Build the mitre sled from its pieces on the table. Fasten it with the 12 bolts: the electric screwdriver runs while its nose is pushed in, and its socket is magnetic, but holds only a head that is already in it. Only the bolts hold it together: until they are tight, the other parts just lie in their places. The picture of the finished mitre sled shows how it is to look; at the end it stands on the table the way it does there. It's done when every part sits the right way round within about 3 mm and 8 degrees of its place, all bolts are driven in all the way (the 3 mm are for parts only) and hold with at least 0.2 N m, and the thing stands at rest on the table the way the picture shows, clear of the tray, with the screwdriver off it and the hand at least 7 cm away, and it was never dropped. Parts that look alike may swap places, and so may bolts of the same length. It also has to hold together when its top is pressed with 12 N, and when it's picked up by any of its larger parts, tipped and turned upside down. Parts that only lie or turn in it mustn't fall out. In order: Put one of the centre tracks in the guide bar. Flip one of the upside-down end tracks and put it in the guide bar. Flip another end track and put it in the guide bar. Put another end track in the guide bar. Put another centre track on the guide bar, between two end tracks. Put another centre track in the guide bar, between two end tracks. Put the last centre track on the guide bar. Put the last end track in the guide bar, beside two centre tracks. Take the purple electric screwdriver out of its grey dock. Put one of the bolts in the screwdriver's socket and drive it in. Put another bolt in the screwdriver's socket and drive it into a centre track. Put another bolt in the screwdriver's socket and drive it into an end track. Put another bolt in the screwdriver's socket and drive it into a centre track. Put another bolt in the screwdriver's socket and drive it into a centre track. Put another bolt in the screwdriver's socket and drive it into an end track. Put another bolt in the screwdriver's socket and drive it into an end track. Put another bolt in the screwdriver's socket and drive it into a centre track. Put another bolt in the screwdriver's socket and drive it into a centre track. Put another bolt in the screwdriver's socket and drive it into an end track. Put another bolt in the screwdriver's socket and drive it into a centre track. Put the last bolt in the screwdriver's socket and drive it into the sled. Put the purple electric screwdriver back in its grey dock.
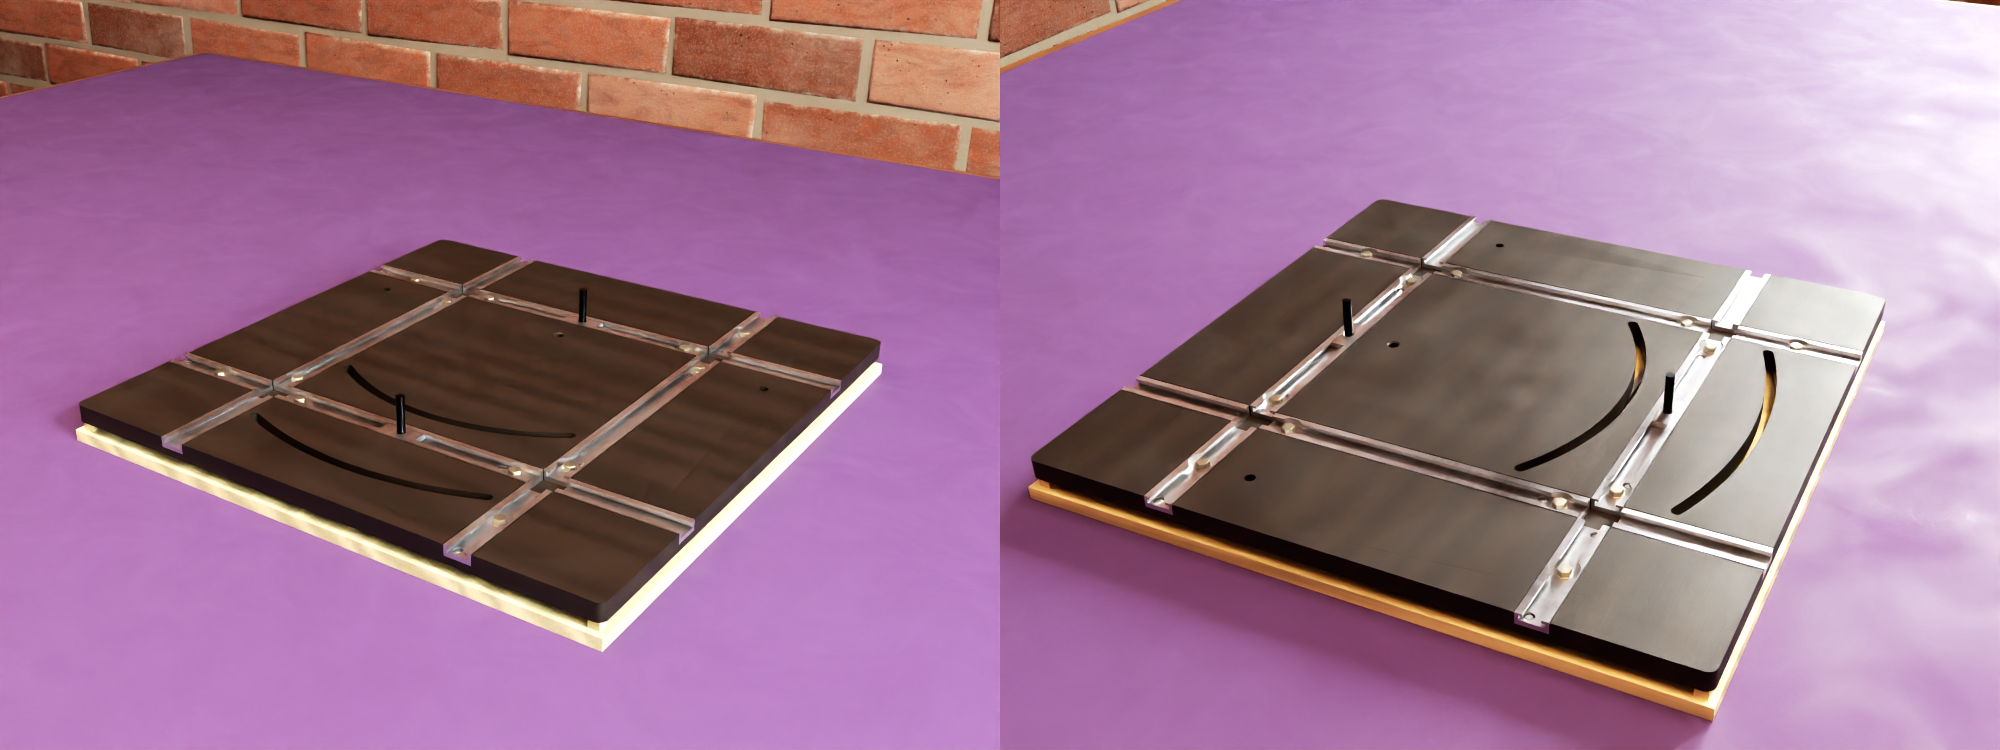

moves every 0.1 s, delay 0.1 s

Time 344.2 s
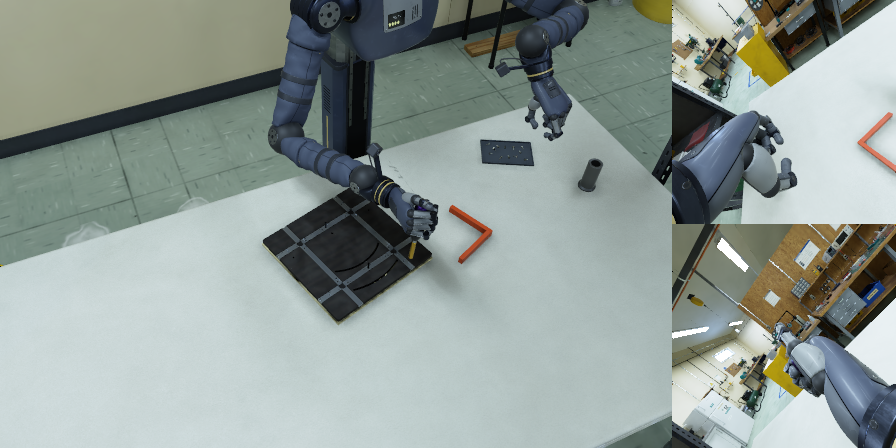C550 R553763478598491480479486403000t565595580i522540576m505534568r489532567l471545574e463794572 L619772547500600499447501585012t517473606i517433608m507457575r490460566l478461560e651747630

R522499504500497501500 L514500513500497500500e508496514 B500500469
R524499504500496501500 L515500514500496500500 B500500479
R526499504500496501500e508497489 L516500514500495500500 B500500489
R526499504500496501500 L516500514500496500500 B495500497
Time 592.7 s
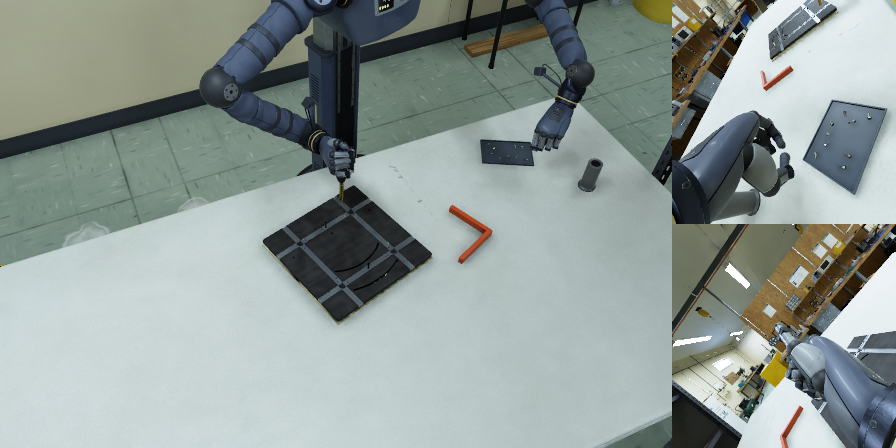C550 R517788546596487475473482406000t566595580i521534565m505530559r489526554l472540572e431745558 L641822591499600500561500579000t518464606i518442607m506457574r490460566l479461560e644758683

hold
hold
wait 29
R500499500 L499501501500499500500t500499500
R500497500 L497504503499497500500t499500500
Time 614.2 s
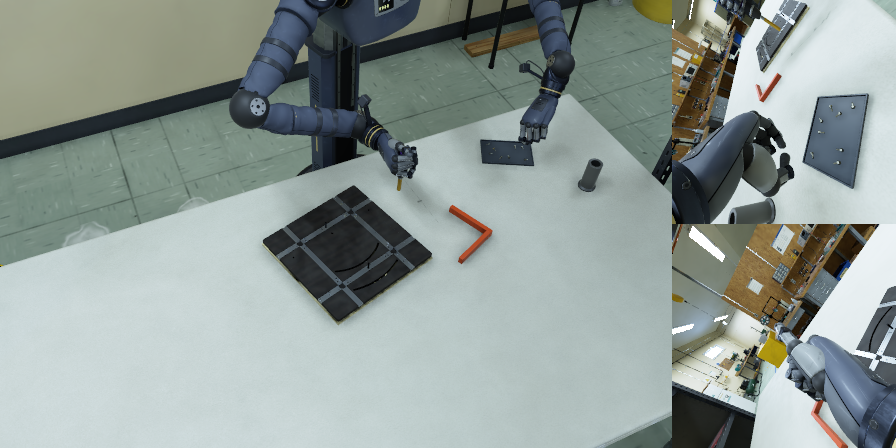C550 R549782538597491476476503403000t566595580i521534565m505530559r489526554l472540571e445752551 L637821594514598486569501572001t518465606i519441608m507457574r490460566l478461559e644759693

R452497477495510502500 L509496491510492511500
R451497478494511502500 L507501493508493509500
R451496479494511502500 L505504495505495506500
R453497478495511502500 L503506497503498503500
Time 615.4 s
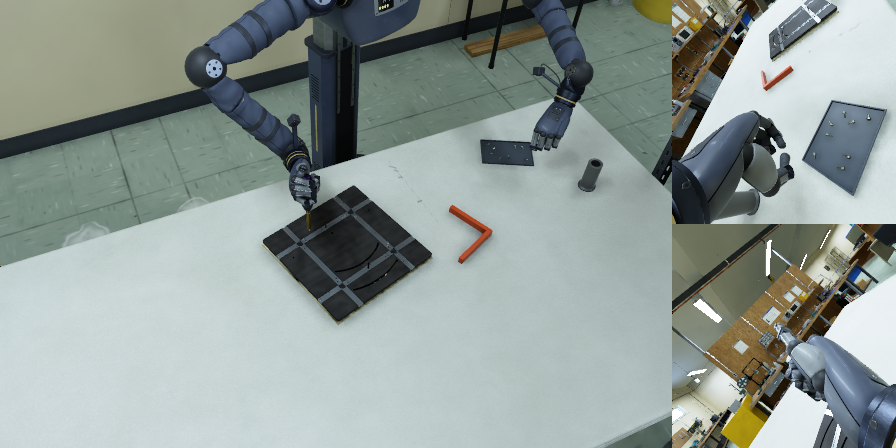C550 R492782510579487441439481423000t566595580i521534565m505530559r489526554l472540571e425734561 L640822591500600500560500580001t518465606i519441608m507457574r490460566l478461559e643760684

R498518499e510513494
R501514501
R501508500
hold
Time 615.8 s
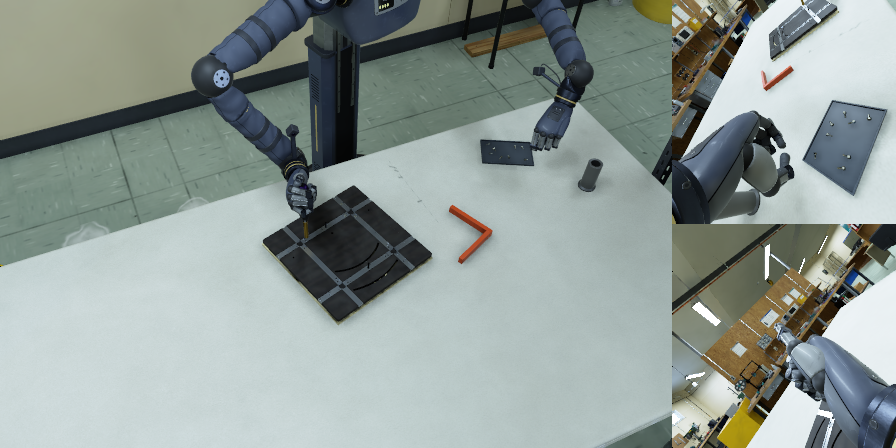C550 R492788510579486440438481424000t566595580i521534565m505530559r489526554l472540571e428738559 L640822591500600500560500580001t518465606i519441608m507457574r490460566l478461559e643759684

hold
R500499501
hold
hold
hold
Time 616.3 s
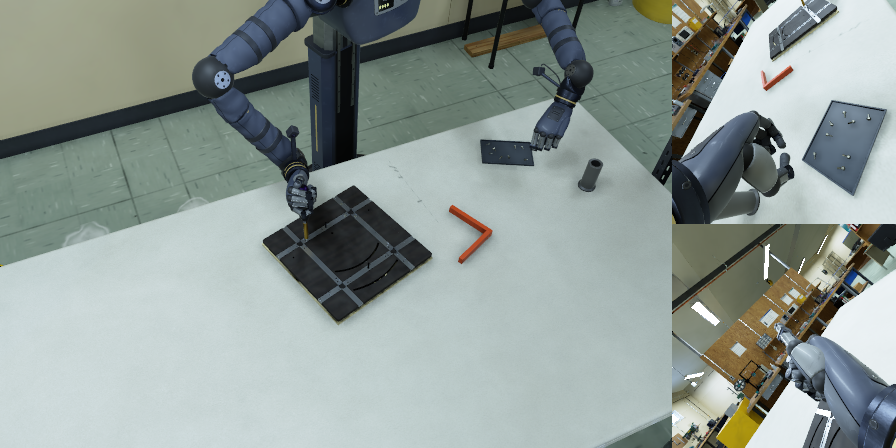C550 R491789510579486440438481424000t566595580i521534565m505530559r489526554l472540571e428738559 L640822591500600500560500580001t518465606i519441608m507457574r490460566l478461559e643759684

hold
hold
hold
hold
hold
L500500500
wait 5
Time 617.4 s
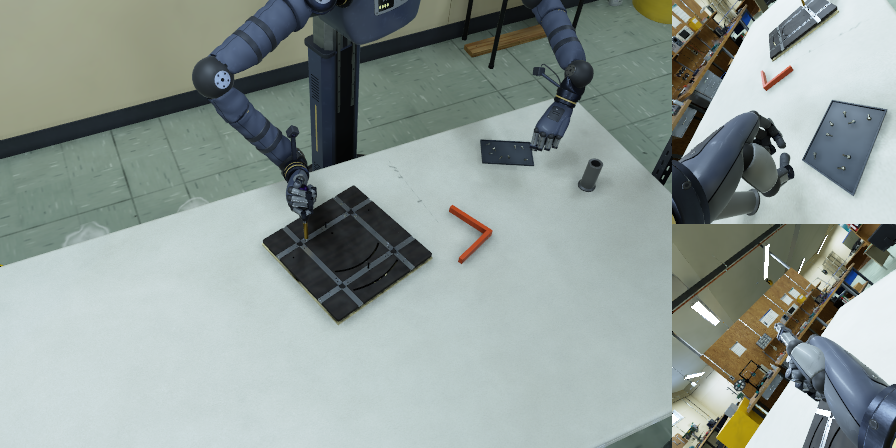C550 R491789510579486440438481424000t566595580i521534565m505530559r489526554l472540571e428738559 L640822591500600500560500580001t518465606i519441608m507457574r490460566l478461559e643759684

hold
hold
hold
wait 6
R499500501
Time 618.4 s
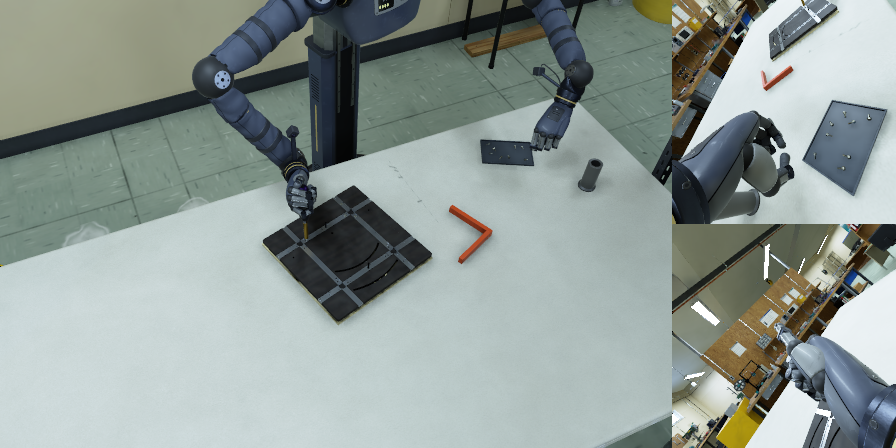C550 R491789510579486440438481424000t566595580i521534565m505530559r489526554l472540571e428738559 L640822591500600500560500580001t518465606i519441608m507457574r490460566l478461559e643759684

R498500501
R498500501
hold
hold
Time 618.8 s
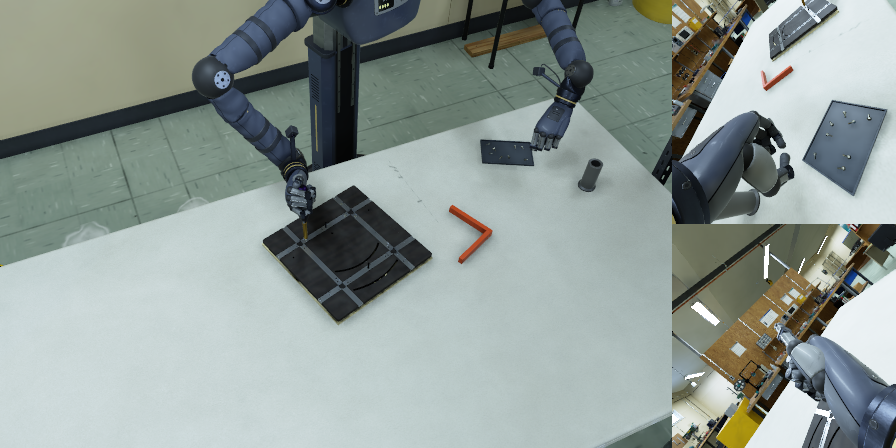C550 R491789510579486440438481424000t566595580i521534565m505530559r489526554l472540571e428738559 L640822591500600500560500580001t518465606i519441608m507457574r490460566l478461559e643759684

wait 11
R500500501
hold
R500501501
R501501501
R501502500
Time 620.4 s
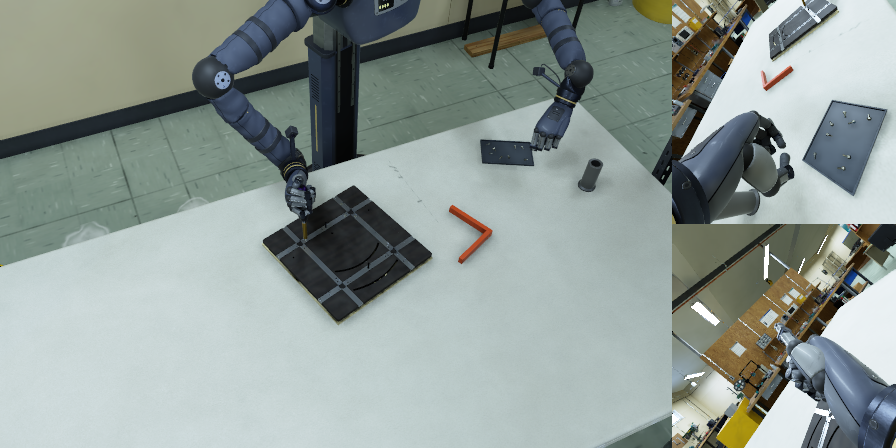C550 R491789510579486440438481424000t566595580i521534565m505530559r489526554l472540571e428739559 L640822591500600500560500580001t518465606i519441608m507457574r490460566l478461559e643759684

R500502500
R500503500
hold
R499503500
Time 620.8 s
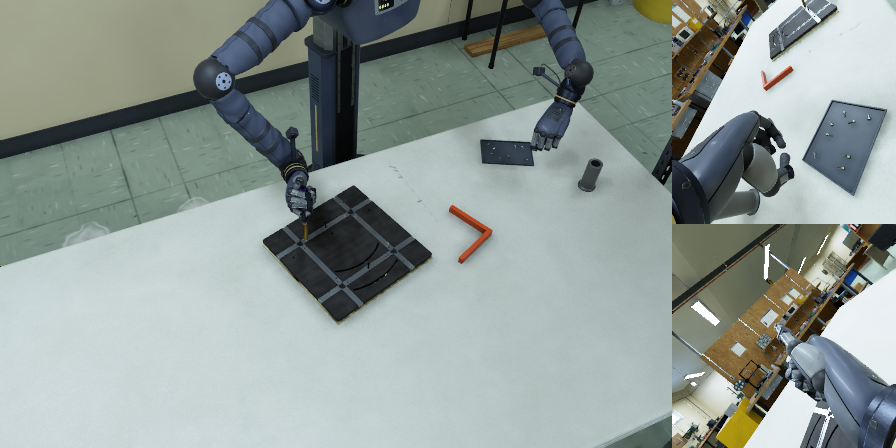C550 R491790510579486440438481424000t566595580i521534565m505530559r489526554l472540571e429739559 L640822591500600500560501580001t518465606i519441608m507457574r490460566l478461559e643759684

hold
hold
hold
hold
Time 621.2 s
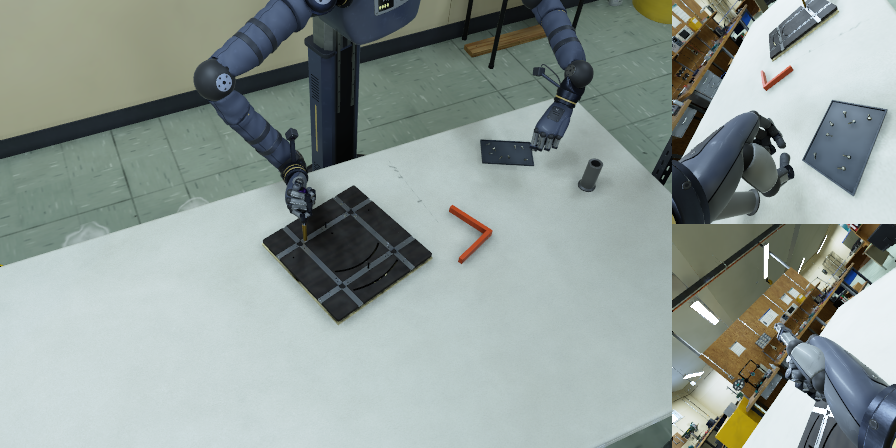C550 R491791510579486440438481424000t566595580i521534565m505530559r489526554l472540571e429740559 L640823591500600500560500580001t518465606i519441608m507457574r490460566l478461559e643759684

hold
hold
hold
hold
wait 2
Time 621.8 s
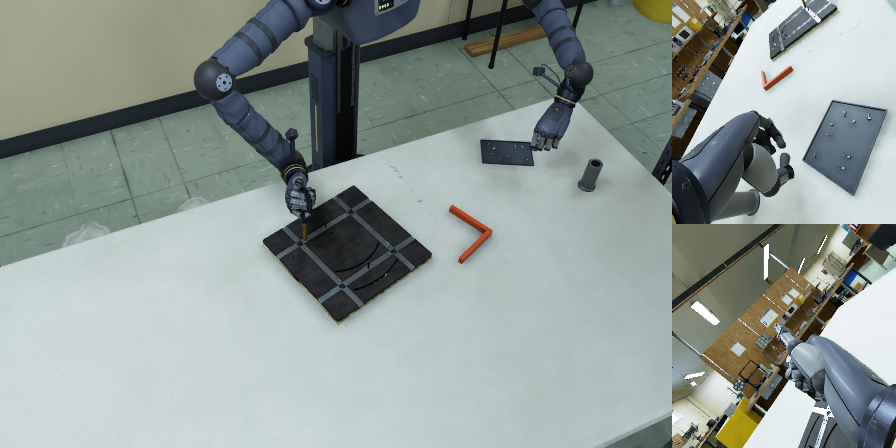C550 R491791510579486440438481424000t566595580i521534565m505530559r489526554l472540571e429740559 L640822591500600500560500580001t518465606i519441608m507457574r490460566l478461559e643759684

hold
hold
hold
hold
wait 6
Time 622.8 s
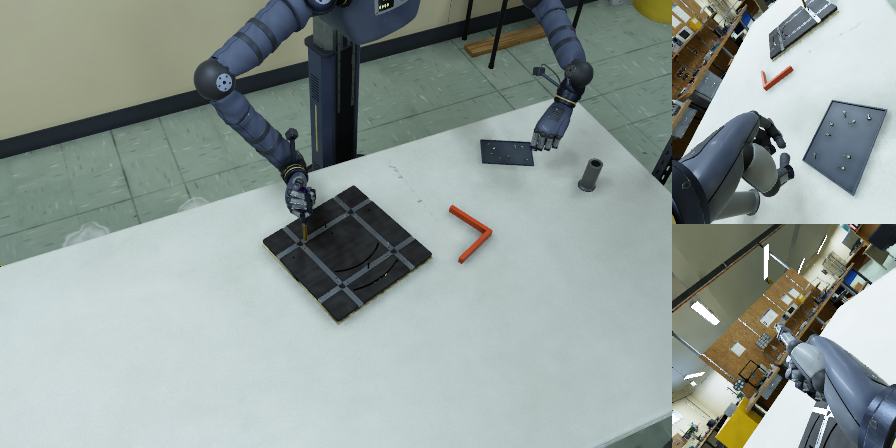C550 R491791510579486440438481424000t566595580i521534565m505530559r489526554l472540571e429740559 L640822591500600500560500580001t518465606i519441608m507457574r490460566l478461559e643759684

hold
R500501501
R501502500
R501503500
R501504500
R501506500
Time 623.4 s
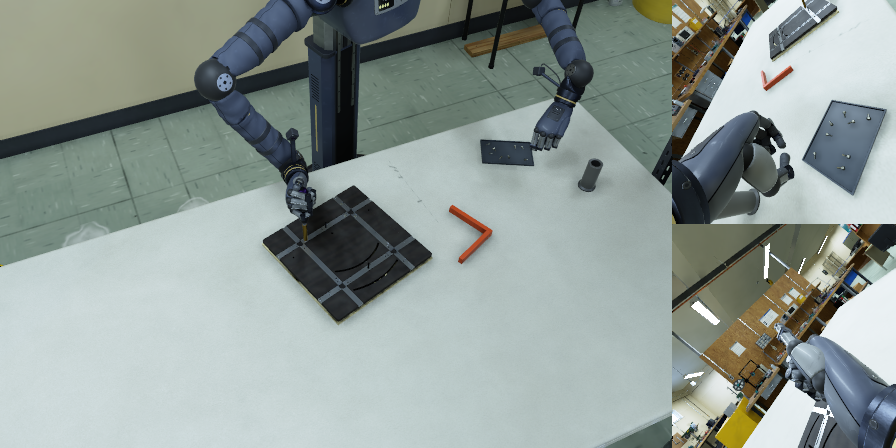C550 R491791510579486440438480424000t566595580i521534565m505530559r489526554l472540571e429740559 L641822591500600500560501580001t518465606i519441608m507457574r490460566l478461559e643759684

hold
R500505500
hold
R500504500
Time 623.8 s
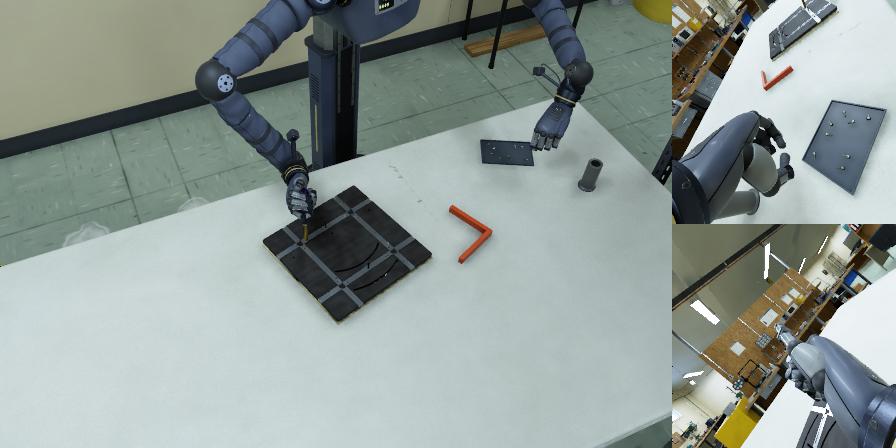C550 R491792510579487440438480424000t566595580i521534565m506530559r489526554l472540571e430741559 L641822591500600500560501580001t518465606i519441608m507457574r490460566l478461559e643759684

hold
R500504500
hold
hold
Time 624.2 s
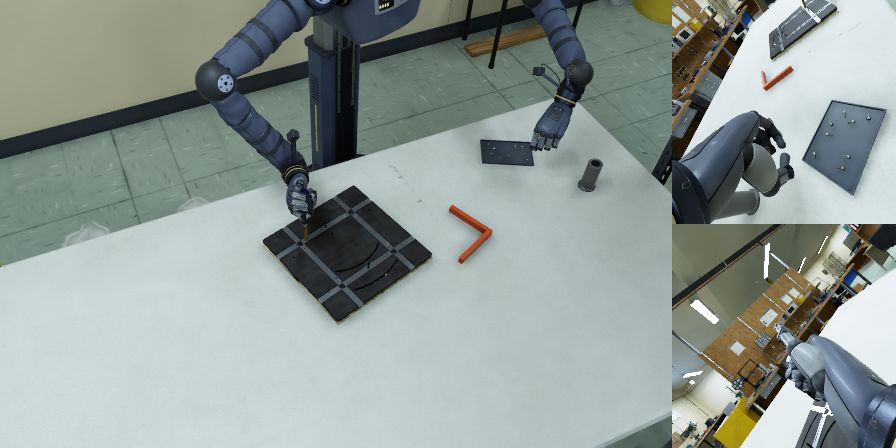C550 R491792510579487440438480424000t566595580i521534565m506530559r489526554l472540571e430741559 L640822591500600500560501580001t518465606i519441608m507457574r490460566l478461559e643759684

R500504500
hold
R500504500
hold
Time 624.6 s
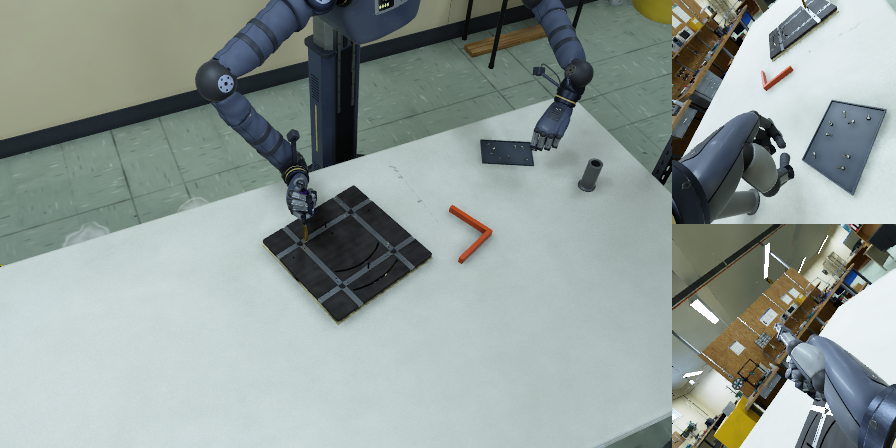C550 R491792510579487440438480424000t566595580i521534565m506530559r489526554l472540571e430741559 L640822591500600500560501580001t518465606i519441608m507457574r490460566l478461559e643759684

R500504500
hold
R500504500
hold
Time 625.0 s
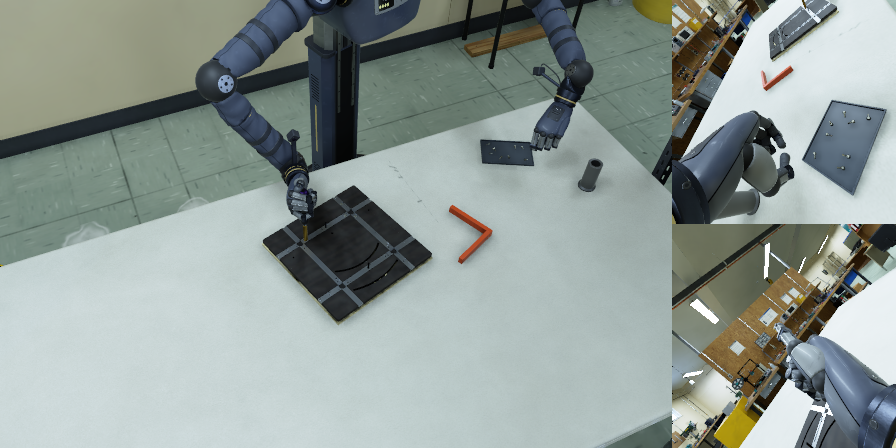C550 R492793510579487440438480424000t566595580i521534565m506530559r489526554l472540571e430741559 L640822591500600500560501580001t518465606i519441608m507457574r490460566l478461559e643759684

hold
hold
hold
hold
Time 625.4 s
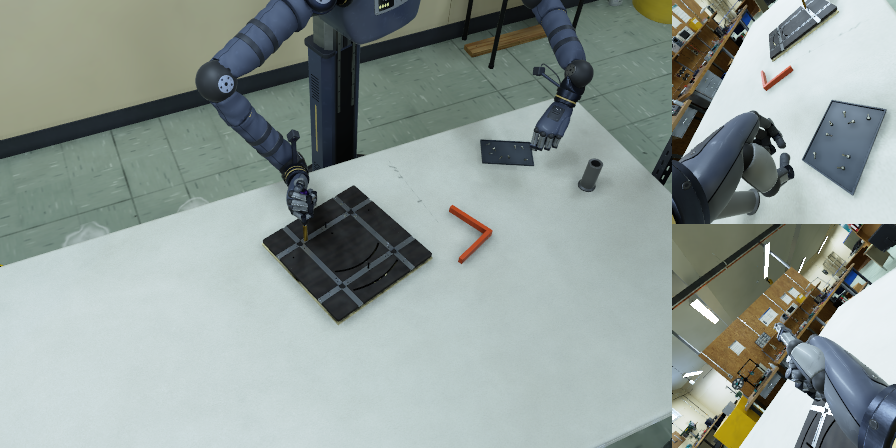C550 R492793510579487440438480424000t566595580i521534565m506530559r489526554l472540571e430741559 L641822591500600500560501580001t518465606i519441608m507457574r490460566l478461559e643759684

hold
hold
hold
hold
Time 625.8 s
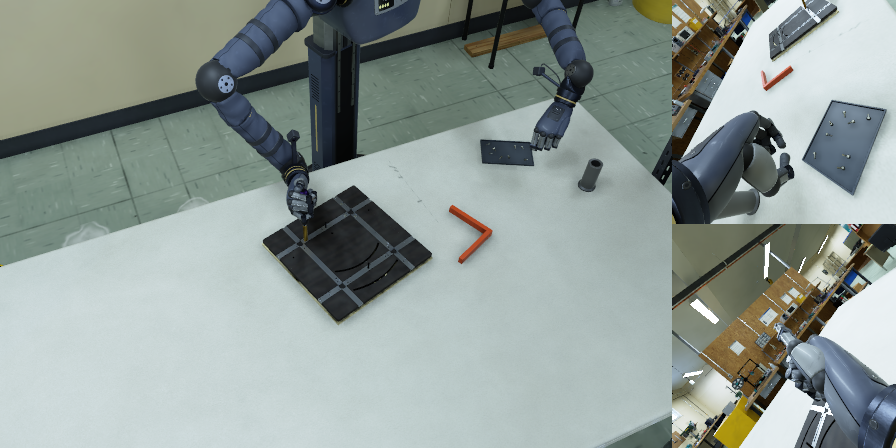C550 R492793510579487440438480424000t566595580i521534565m506530559r489526554l472540571e430741559 L641822591500600500560501580001t518465606i519441608m507457574r490460566l478461559e643759684

hold
hold
hold
hold
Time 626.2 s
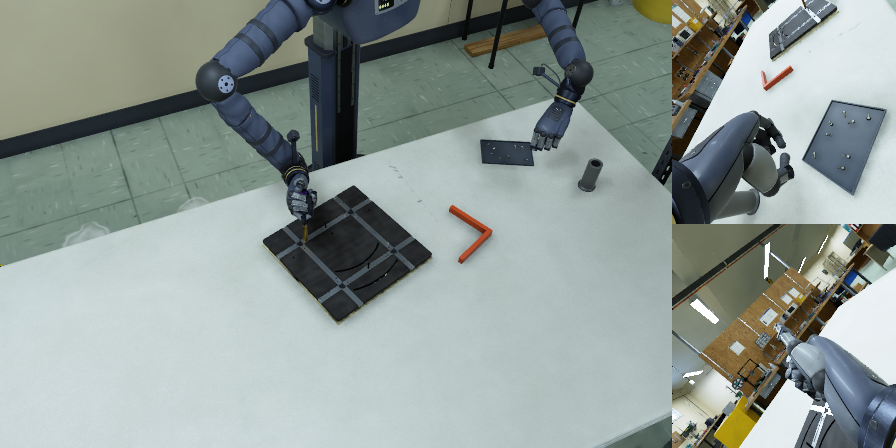C550 R492793510579487440438480424000t566595580i521534565m506530559r489526554l472540571e430741559 L640822591500600500560501580001t518465606i519441608m507457574r490460566l478461559e643759684

hold
hold
hold
R500504500
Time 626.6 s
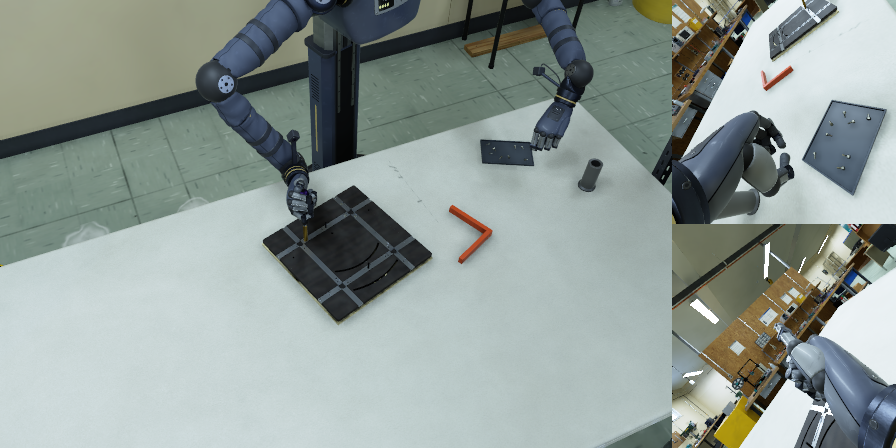C550 R492793510579487440438480424000t566595580i521534565m506530559r489526554l472540571e430741559 L640822591500600500560501580001t518465606i519441608m507457574r490460566l478461559e643759684

hold
hold
R499504500
hold
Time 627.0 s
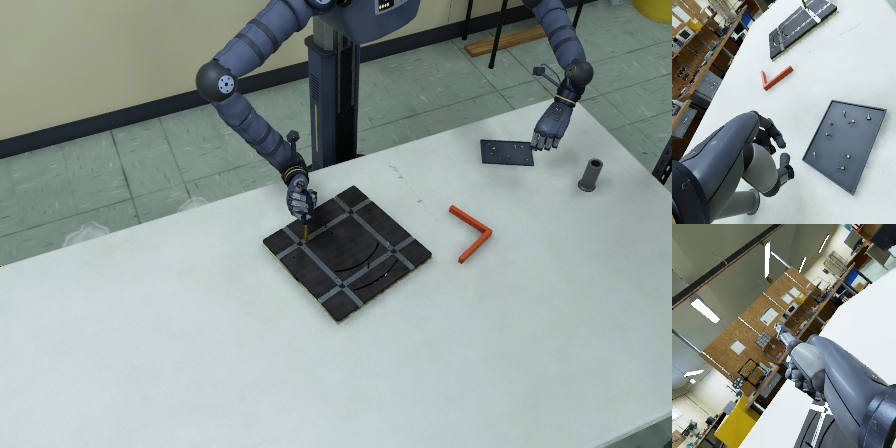C550 R492793510579487440439480424000t566595580i521534565m506530559r489526554l472540572e430741559 L641822591500600500560501580001t518465606i519441608m507457574r490460566l478461559e643759684

R500504500
hold
R500505500
hold
R500505500
R500505500
hold
